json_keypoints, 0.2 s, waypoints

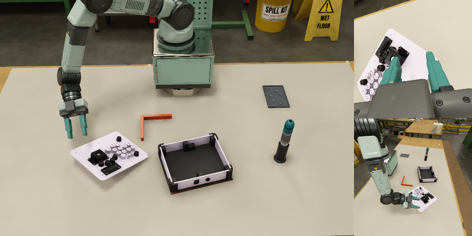R 433 -400 133, 83 18 -54, 10 -98 -17, 44. Camera 1419 -57 1168, -71 2 -70, 2 100 0
{"arm": {"points": [333.9, -421.4, 196.9, 429.8, -368.9, 138.0, 436.2, -431.7, 127.2]}}

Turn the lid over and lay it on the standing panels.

{"arm": {"points": [330.8, -449.6, 189.5, 420.5, -381.5, 136.2, 424.3, -442.1, 107.5]}}
